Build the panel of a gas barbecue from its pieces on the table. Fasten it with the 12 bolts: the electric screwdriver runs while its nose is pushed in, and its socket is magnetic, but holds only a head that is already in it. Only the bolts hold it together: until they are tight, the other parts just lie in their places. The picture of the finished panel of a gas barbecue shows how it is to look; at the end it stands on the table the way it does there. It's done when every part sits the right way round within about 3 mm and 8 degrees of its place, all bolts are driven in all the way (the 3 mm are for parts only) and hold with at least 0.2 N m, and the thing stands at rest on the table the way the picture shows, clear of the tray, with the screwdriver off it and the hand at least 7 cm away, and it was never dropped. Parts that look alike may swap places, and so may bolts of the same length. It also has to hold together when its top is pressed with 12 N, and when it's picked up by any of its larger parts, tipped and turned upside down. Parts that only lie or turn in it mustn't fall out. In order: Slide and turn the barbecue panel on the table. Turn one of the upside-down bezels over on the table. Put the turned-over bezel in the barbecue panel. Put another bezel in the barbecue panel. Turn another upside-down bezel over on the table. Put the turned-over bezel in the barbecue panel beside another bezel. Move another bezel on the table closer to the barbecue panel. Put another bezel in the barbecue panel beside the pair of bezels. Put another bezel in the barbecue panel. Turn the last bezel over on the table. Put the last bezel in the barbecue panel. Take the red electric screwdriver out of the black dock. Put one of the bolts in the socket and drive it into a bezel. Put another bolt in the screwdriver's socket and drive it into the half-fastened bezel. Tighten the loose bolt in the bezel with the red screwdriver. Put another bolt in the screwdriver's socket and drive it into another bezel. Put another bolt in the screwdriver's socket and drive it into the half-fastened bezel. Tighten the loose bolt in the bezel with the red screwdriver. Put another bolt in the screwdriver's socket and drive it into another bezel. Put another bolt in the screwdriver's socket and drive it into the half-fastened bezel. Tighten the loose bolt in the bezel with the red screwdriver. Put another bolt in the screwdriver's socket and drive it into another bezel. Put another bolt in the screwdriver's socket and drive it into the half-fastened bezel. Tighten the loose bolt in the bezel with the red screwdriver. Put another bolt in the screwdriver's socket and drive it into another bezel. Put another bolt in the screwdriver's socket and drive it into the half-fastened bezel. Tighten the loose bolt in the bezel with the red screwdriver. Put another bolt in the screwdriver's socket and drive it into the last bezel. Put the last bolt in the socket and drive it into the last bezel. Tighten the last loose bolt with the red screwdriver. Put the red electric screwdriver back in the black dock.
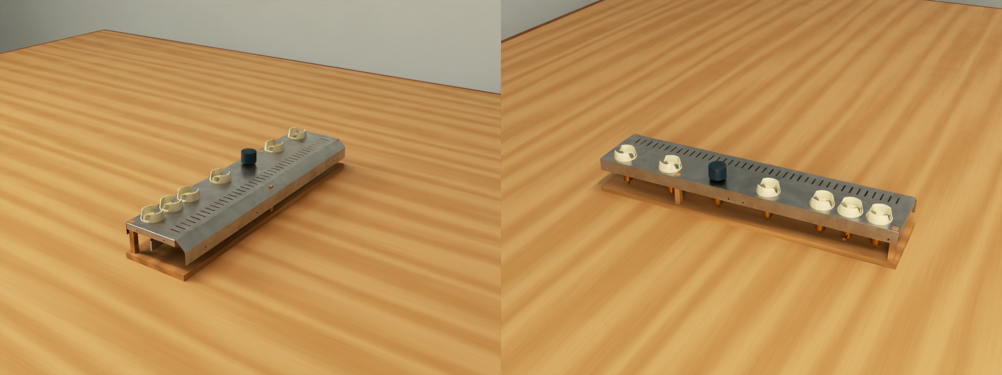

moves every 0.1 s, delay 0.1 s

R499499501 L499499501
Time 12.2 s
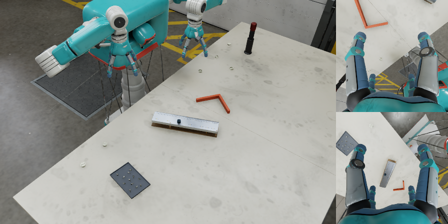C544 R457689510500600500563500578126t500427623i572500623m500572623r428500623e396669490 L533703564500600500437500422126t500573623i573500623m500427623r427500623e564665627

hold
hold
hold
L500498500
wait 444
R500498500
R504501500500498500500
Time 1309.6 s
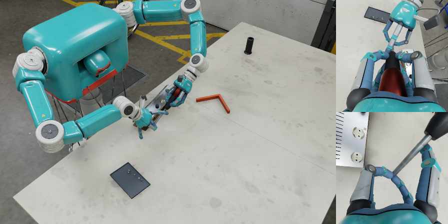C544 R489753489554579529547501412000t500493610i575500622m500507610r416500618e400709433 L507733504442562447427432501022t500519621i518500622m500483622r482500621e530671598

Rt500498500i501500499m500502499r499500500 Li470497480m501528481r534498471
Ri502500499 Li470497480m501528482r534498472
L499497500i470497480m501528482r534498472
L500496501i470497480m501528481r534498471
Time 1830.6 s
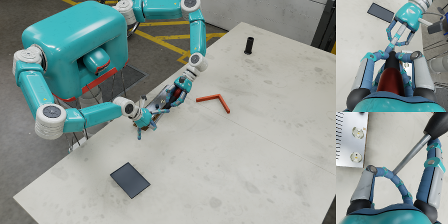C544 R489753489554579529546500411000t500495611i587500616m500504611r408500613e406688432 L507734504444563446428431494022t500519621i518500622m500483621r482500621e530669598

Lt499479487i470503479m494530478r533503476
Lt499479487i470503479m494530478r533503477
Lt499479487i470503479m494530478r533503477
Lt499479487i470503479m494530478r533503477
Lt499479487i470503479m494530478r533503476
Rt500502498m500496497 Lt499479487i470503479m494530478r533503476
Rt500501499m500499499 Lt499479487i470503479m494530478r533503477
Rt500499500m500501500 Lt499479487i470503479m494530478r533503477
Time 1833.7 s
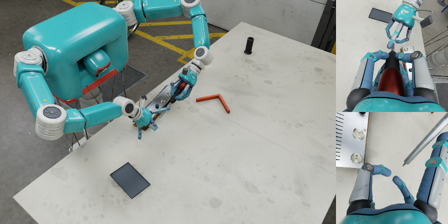C544 R489753489554579529547500411010t500488611i597500608m500512611r409500613e406689431 L512728508444563446425434501022t500519621i518500622m500483622r482500621e530667604

Lt499479487i470503479m494530478r533503476
Rr496500497 Lt499479487i470503479m494530478r533502476
Lt499479487i470503479m494530478r533502476
Lt499479487i470503479m494530478r533502476
Rr497500497 Lt499479487i470503479m494530478r533502476
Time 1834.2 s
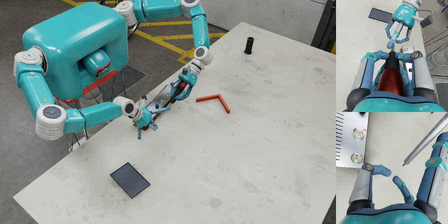C544 R489753489554579529547500411010t500488611i597500608m500512611r407500612e406689431 L512728508444563446425434501022t500519621i518500622m500483622r482500621e530667604

Rr497500497 Lt499479487i470503479m494530478r533502476
Rr497500497 Lt499479487i470503479m494530478r533502476
Lt499479487i470503479m494530478r533502476
Lt499479487i470503479m494530478r533502475
Lt499479487i470503479m494530478r533502475
Lt499479487i470503479m494530478r533502476
Lt499479487i470503479m494530478r533502476
Lt499479487i470503479m494530478r533502476
Lt499479487i470503479m494530478r533502476
Lt499479487i470503479m494530478r533502476
Lt499479487i470503479m494530478r533502476
Lt499479487i470503479m494530478r533502475
Lt499479487i470503479m494530478r533502475
Lt499479487i470503479m494530478r533502476
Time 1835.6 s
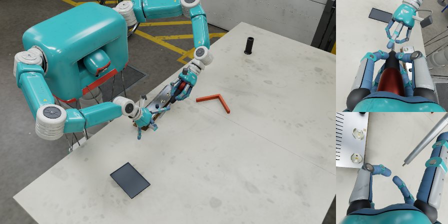C544 R489753489554579529547500411010t500488611i597500608m500512611r407500611e406689431 L512728508444563446425434501022t500519621i518500622m500483622r482500621e530667604

Lt499479487i470503479m494530478r533502476
Lt499479487i470503479m494530478r533502476
Lt499479488i470503479m494530478r533502476
Lt499479488i470503479m494530478r533502476
Lt499479487i470503479m494530478r533502475
Lt499479487i470503479m494530478r533502475
Lt499479487i470503479m494530478r533502476
Lt499479487i470503479m494530478r533502476
Lt499479488i470503479m494530478r533502476
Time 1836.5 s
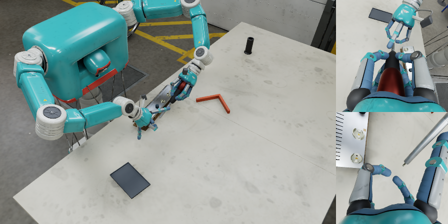C544 R489753489554579529547500411010t500488611i597500608m500512611r407500611e406689431 L512728508444563446425434501022t500519621i518500622m500483622r482500621e530667604

Lt499479488i470503479m494530478r533502476
Lt499479488i470503479m494530478r533502476
Lt499479487i470503479m494530478r533502475
Lt499479487i470503479m494530478r533502475
Lt499479487i470503479m494530478r533502476
Lt499479487i470503479m494530478r533502476
Lt499479488i470503479m494530478r533502476
Lt499479488i470503479m494530478r533502476
Lt499479488i470503479m494530478r533502476
Lt499479487i470503479m494530478r533502475
Lt499479487i470503479m494530478r533502475
Lt499479487i470503479m494530478r533502476
Lt499479487i470503479m494530478r533502476
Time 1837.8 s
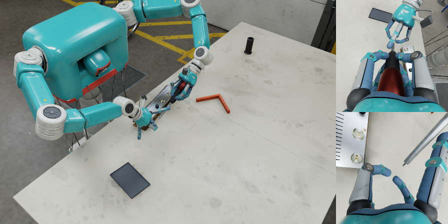C544 R489753489554579529547500411010t500488611i597500608m500512611r407500611e406689431 L512728508444563446425434501022t500519621i518500622m500483622r482500621e530667604

Lt499479488i470503479m494530478r533502476
Lt499479488i470503479m494530478r533502476
Lt499479488i470503479m494530478r533502476
Lt499479488i470503479m494530478r533502476
Lt499479487i470503479m494530478r533502475
Lt499479487i470503479m494530478r533502475
Lt499479488i470503479m494530478r533502476
Lt499479488i470503479m494530478r533502476
Lt499479488i470503479m494530478r533502476
Lt499479488i470503479m494530479r533502476
R497497499 L500496502t499479488i470503479m494530479r533502476
R495496496 L502494504t499479488i470503479m494530478r533502476
R489493492499500501500 L501491506500502497500t499479488i470503479m494530478r533502476
